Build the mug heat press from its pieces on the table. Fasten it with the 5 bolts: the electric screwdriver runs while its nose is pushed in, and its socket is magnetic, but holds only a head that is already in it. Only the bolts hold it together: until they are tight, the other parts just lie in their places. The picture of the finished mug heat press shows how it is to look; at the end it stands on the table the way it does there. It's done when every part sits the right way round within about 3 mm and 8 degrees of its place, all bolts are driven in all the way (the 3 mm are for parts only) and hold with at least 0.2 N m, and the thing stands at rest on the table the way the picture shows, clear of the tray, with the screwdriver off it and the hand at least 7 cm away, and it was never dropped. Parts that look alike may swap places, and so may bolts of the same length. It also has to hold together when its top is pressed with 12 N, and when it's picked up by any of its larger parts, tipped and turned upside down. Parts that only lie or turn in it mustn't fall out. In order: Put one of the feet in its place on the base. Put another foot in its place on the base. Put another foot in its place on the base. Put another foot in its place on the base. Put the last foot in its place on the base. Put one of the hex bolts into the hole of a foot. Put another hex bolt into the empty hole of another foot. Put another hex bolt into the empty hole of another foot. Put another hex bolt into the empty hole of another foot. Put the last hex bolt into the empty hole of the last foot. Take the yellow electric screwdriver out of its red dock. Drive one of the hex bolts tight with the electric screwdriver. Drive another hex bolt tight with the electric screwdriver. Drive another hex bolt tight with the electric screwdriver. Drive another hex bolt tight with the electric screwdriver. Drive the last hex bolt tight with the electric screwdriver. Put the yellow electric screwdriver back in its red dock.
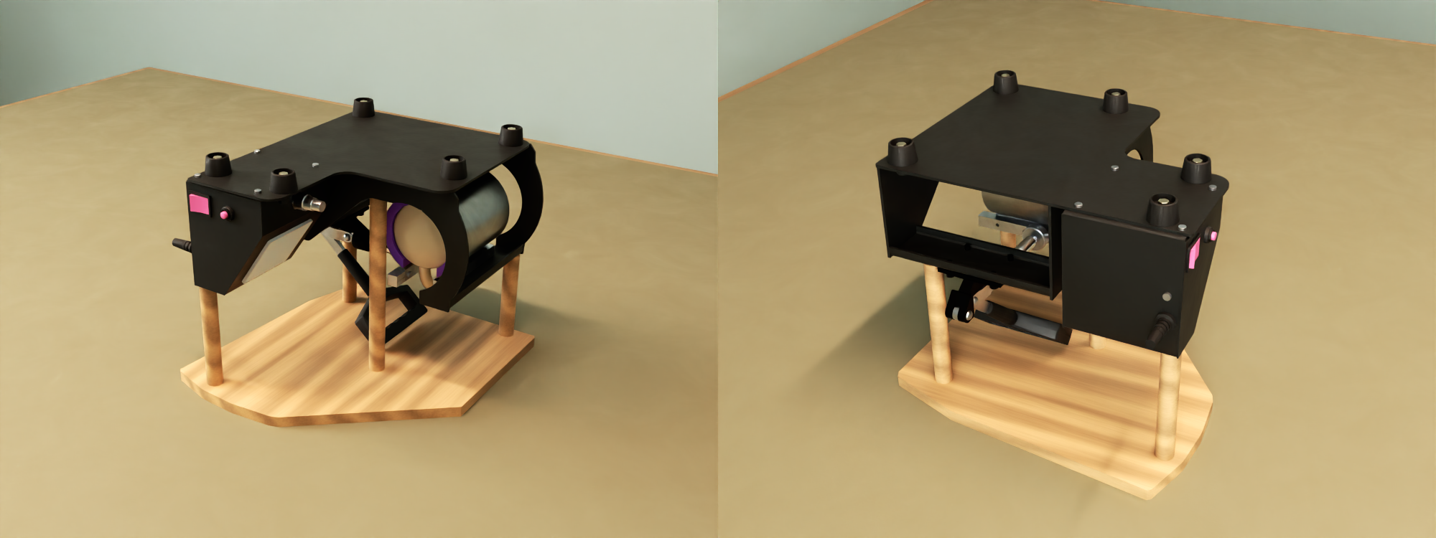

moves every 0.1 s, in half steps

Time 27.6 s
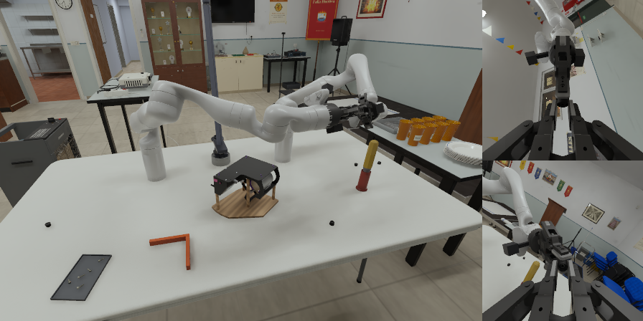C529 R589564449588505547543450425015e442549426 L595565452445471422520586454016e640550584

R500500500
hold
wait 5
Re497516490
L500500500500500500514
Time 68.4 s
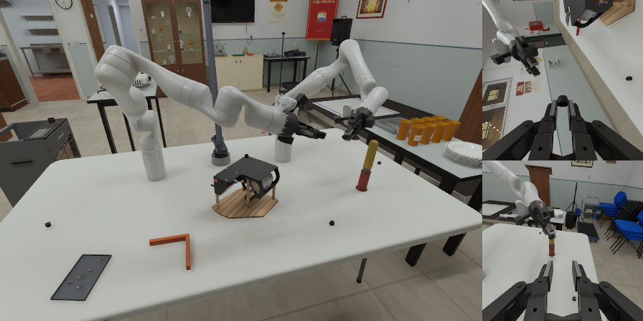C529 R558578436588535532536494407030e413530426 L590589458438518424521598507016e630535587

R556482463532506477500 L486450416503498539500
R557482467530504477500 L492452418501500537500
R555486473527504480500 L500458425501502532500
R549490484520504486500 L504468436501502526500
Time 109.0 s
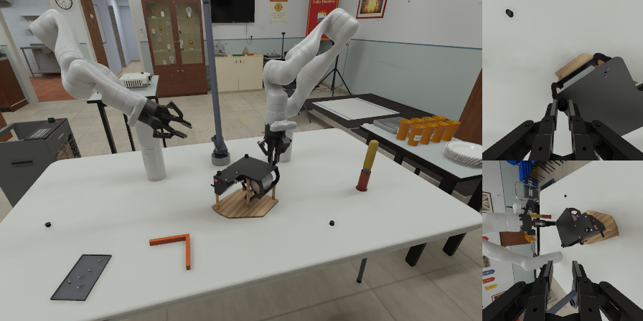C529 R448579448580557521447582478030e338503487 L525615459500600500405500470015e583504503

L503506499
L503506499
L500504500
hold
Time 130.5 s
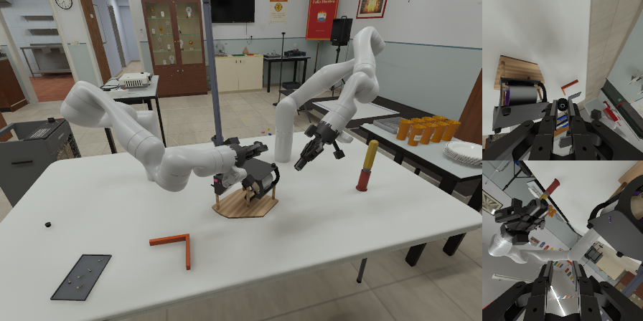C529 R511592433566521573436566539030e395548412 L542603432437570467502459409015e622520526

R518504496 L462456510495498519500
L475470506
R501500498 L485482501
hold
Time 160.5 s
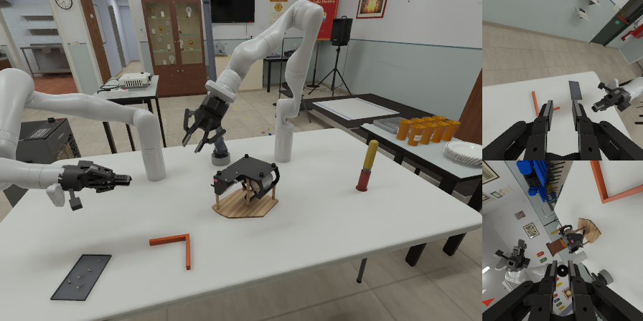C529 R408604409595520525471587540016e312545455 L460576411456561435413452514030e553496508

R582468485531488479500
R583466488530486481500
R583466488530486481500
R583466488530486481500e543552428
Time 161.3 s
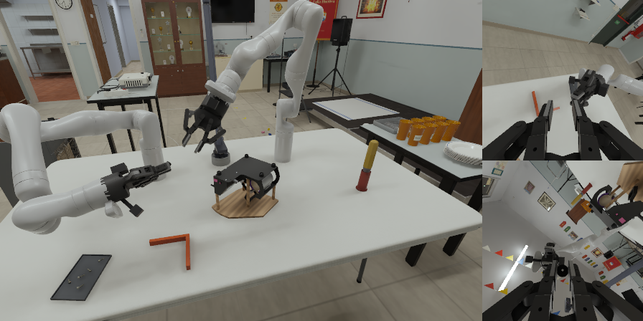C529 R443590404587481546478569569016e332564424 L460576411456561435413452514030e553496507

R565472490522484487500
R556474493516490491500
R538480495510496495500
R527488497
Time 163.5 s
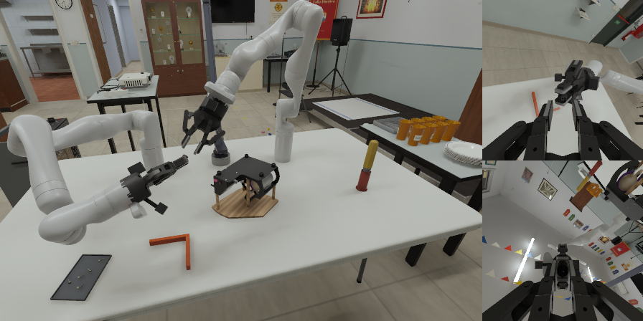C529 R455584402582471550477563574016e344570415 L459577410456561435413452514030e552497506

L490512486
L492510486
L493512489
L494508494500502500500
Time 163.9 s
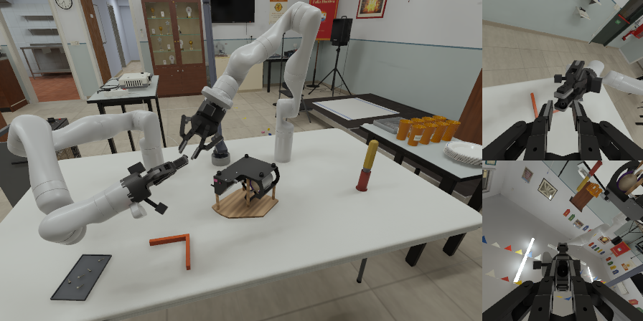C529 R455584402582471550477563574016e344570415 L457580407456561435413452514030e550498503

L499502496500502500470
hold
L500500500
hold
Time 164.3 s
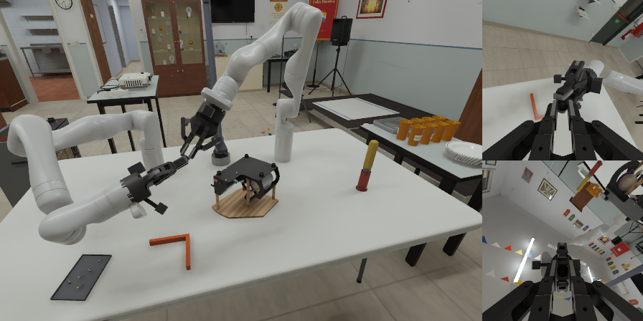C529 R455584402582471550477563574016e344570415 L457580406455561435413452515015e551499502

hold
hold
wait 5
R501500498500500500515
R501500498500500500514
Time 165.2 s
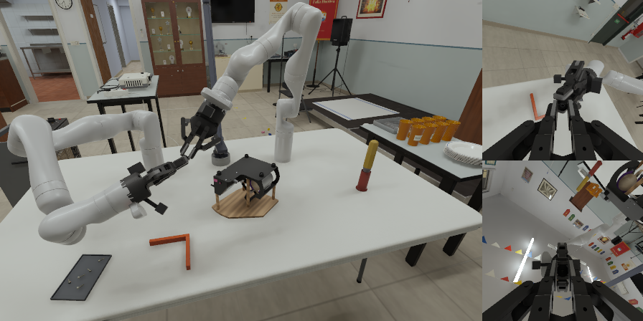C529 R455584402582471550477563574016e344570415 L457580406455561435413452515014e550499502

hold
R500500500
hold
hold
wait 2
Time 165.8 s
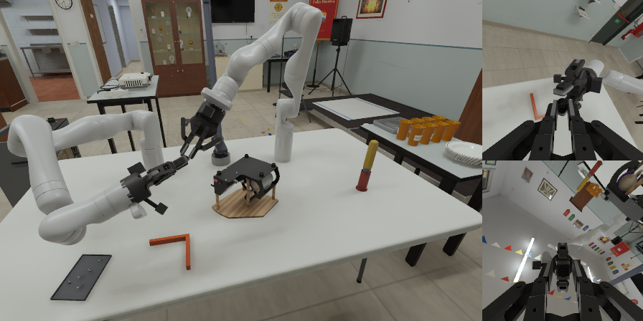C529 R455584402582471550477563574031e344570415 L457580407455561435413452515014e550499502

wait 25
R499502497 L501498503
R496506494 L504496506
R490514486 L509494512
R486518480 L514496520
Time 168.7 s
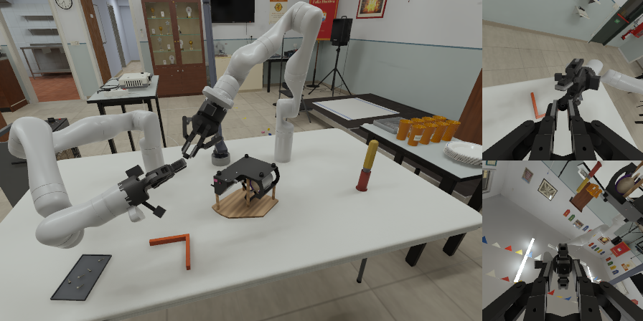C529 R453586400582471550477563574031e344571415 L458579408455561435413452515014e551498503

R480524473496502505500e499516497 L520506527505498498500
R474528471493504512500 L526518529511498493500
R464532470488506521500 L529528532519498488500
R457532472486506527483 L530532534527498484500
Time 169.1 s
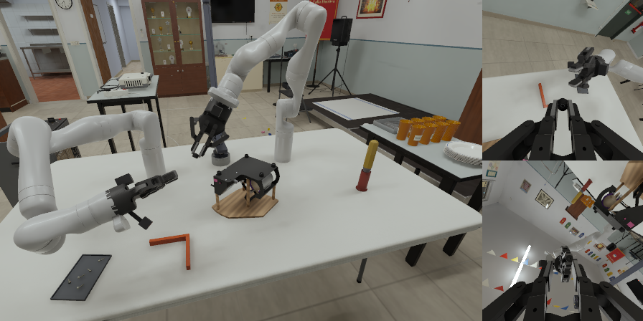C529 R447592394586483548473565571031e343571415 L464583415460570440411456509014e555497505

R449534471485508531500 L531534537532500482500
R445536469484508532500 L535538538533500480500
R445534469481508534500 L537540539534498478500
R443534471481510534500 L536544541534498478500
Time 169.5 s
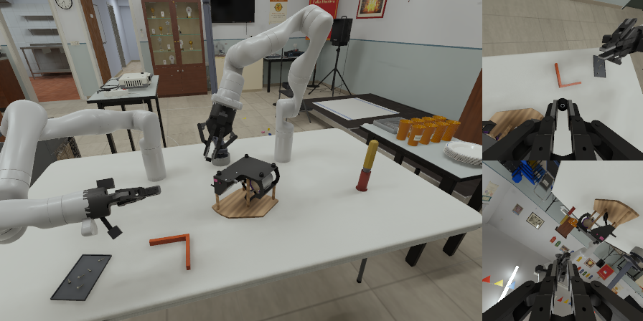C529 R435600388590509543462565565014e341561420 L471591423471586458405468499014e559501498

R442534472483510534500 L535544538535498479500
R442536472483508534500 L534546536534496478500
R444536473483508534500 L536548535534496478500
R441538474481508534500 L535550538534498478500
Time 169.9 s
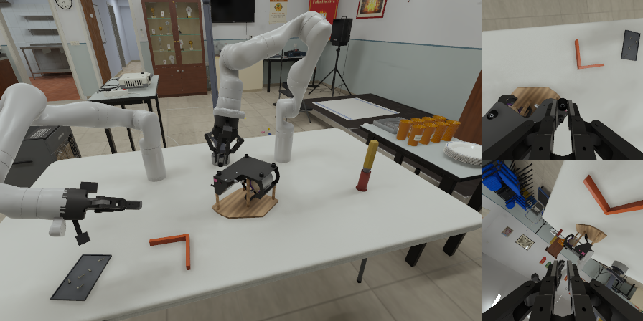C529 R423607382587535535450562561014e340550425 L479600431486597479402484492014e556506490

R442538477481508534500e497456526 L534548534532498477500
R442538479483508534500 L529550532529498479500
R442536479484510532500 L522548523523498483500
R442534477482510532500 L512546513517498489500
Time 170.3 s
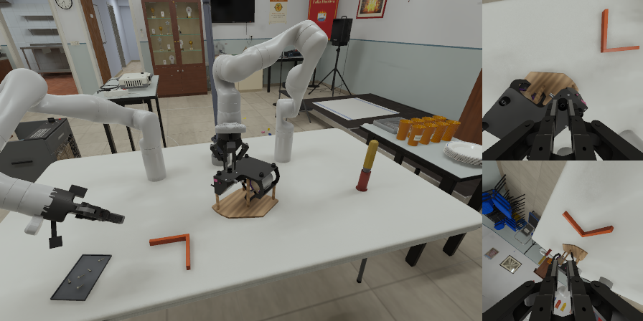C529 R411615377578558523440557557014e340541430 L485610437498600498401498489014e552513481

R441536476481510534500 L506536506
R444536478483508534500 L501526503503500497500
R444536478483508534500 L500512500
R445536476483508534500 L500506500
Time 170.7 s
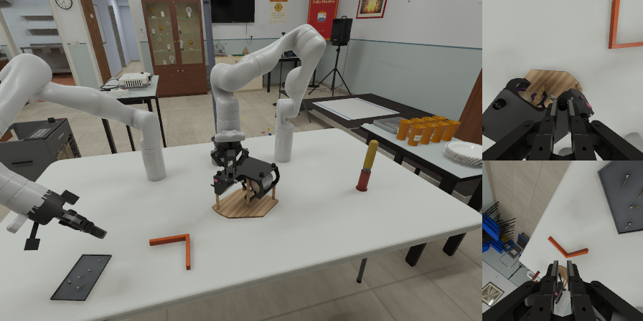C529 R399623372562577511431548554014e343531436 L485615437501600500401501488014e550516477

R446534478483510534500
R450532480484508532500 L500500500
R457530482487506525500
R463526484489506517500
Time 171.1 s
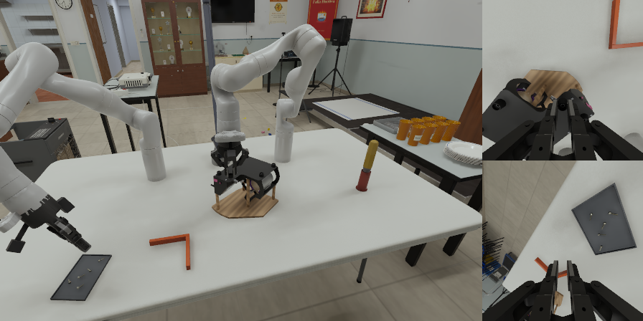C529 R389630368546589499425539554014e347524439 L485615437500600500401500488014e550516477

R471520487
R482510491
R489506496499500502500
hold
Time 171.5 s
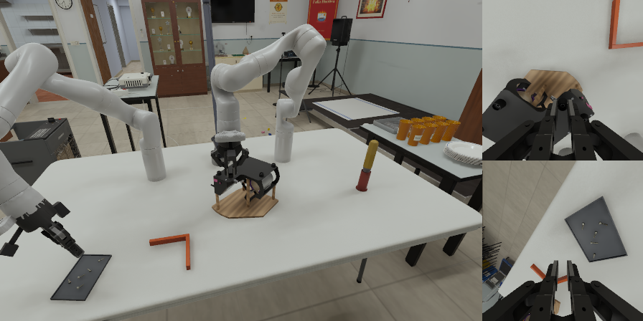C529 R385632367544590497425538554014e347525439 L485615437500600500401500488014e550516477

hold
hold
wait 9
L500502500
L500506500
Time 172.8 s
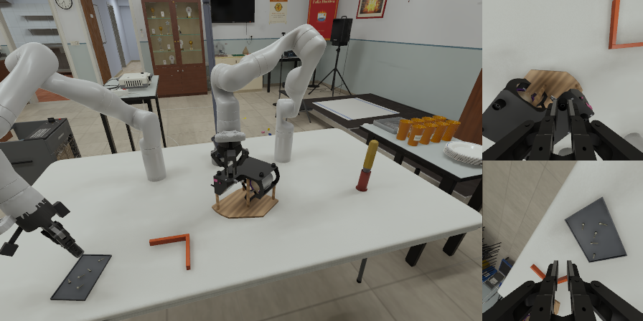C529 R385632367543590497425538554014e347524439 L485615437500600500401500488014e550516477

L500510500
L500510500
L500506500
L500504500
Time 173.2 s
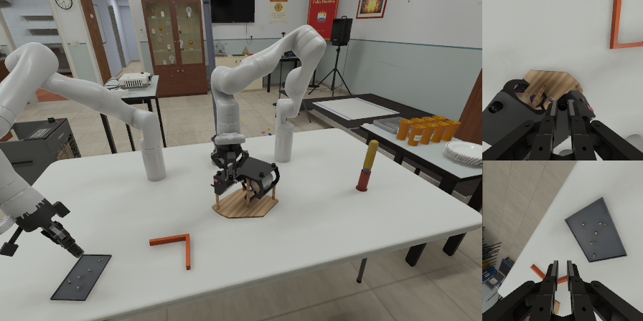C529 R385632367543590497425538554014e347524439 L485617437500600500401500488014e550517477

hold
hold
hold
hold
Le495494507
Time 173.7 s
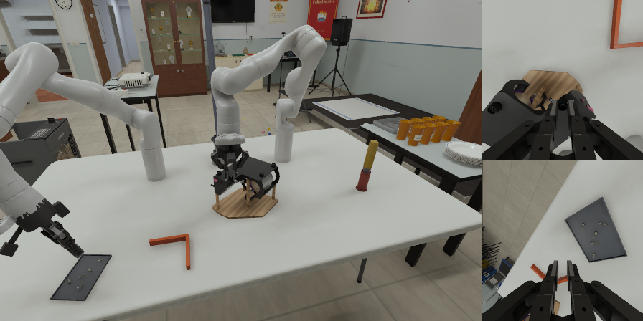C529 R385632367543590497425538554014e347524439 L485617437500600500401500488014e550517477

hold
hold
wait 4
L500500500499500502500
L500500500497500501500
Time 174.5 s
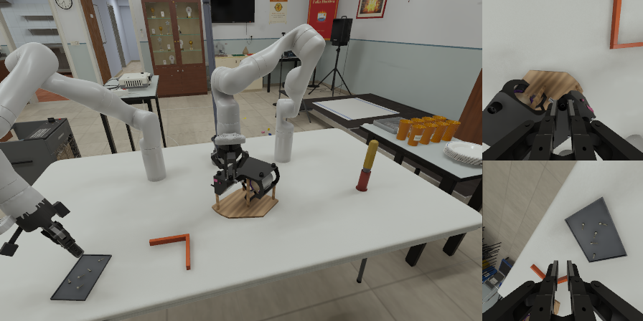C529 R385632367543590497425538554014e347524439 L485617437500600500401500488014e549516477

L500500500
L500502500
L500504500
L500504500
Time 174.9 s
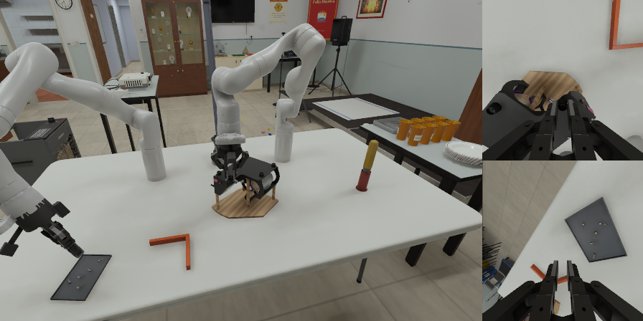C529 R385632367543590497425538554014e347524439 L485617437500600499401500488014e549516478

hold
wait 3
Le496496505
hold
hold
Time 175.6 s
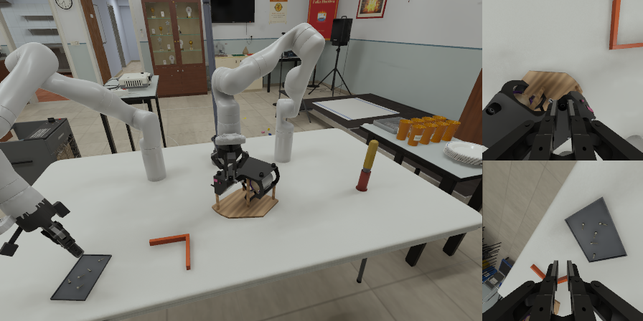C529 R385632367543590497425538554014e347524439 L485617437500600499401500488014e549515478

hold
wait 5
L500500500500500500515
hold
L500500500
